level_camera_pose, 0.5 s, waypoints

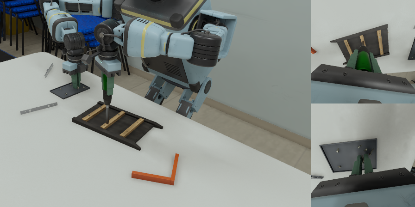R -304 686 1307, 0 100 0, 53 0 85, 8. L -127 537 1009, 0 100 0, -52 0 85, 31. Base. Camera 1461, 4 50 87, 100 -8 0
R424672577500600500553500585008 L468634502500600500448500585031 B500500500

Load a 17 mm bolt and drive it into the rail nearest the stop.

R424666577500600500553500585009 L468635502500600500447500585000
